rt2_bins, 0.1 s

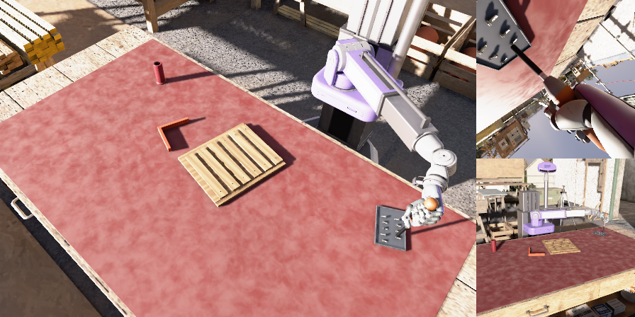R 681 523 164, 88 -47 2, 45 83 -32, 0, tips 36 65 102, 19 31 74, 5 29 74, -8 26 69, -20 27 70. Base. Camera 1391 502 1092, -48 -41 -77, -64 77 0

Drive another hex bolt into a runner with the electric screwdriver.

0 128 128 127 128 128 128 255 128 128 128 128 128 128 128 128 128 128 128 128 128 128 128 128 128 128
